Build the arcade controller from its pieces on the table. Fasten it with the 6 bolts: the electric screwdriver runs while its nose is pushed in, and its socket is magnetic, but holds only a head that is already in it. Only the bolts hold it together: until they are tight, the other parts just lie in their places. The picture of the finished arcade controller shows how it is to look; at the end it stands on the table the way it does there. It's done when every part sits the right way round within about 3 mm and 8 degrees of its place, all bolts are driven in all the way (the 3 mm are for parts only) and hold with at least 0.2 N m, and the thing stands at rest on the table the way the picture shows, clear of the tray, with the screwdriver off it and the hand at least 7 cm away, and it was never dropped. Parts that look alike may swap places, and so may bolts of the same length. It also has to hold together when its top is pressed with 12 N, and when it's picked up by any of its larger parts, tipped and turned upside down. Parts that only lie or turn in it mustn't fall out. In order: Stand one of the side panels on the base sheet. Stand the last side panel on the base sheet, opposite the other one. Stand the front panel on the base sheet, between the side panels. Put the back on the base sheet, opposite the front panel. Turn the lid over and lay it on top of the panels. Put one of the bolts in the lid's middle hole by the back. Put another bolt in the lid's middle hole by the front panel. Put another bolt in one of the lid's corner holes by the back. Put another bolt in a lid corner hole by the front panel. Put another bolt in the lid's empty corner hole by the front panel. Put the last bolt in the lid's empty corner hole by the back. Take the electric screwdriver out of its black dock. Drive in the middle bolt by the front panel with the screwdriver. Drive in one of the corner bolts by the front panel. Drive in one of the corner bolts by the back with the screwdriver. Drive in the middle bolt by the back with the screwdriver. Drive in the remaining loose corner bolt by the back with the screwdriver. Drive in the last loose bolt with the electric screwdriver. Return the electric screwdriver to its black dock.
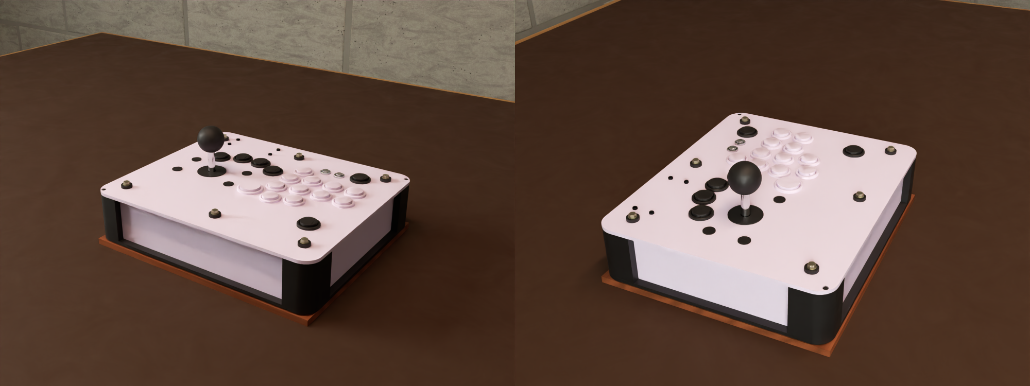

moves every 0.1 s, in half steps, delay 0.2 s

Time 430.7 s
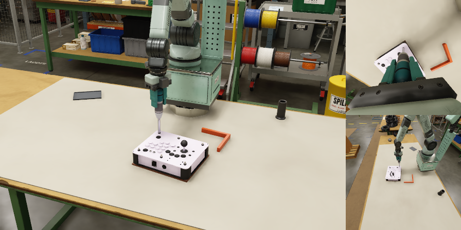C527 R487662590501600500577499564033e498536635

hold
R500506500
hold
hold
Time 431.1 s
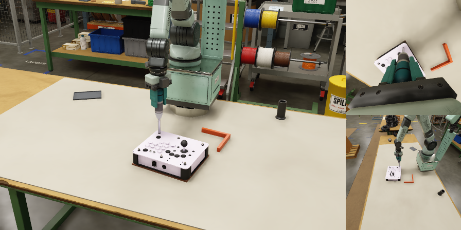C527 R488662590500600500577500564033e499536635

R500508500
hold
hold
hold
